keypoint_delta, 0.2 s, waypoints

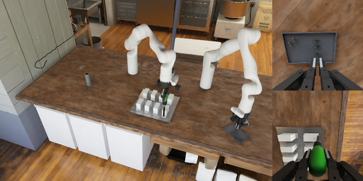R 164 989 1168, 1 100 0, -38 0 -92, 34. L 648 1146 1041, 0 100 0, -47 0 88, 7. Camera 1190, -2 62 78, 100 3 0

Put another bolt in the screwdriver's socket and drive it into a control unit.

R500504500496501491504501509 L500500500498500504502500496
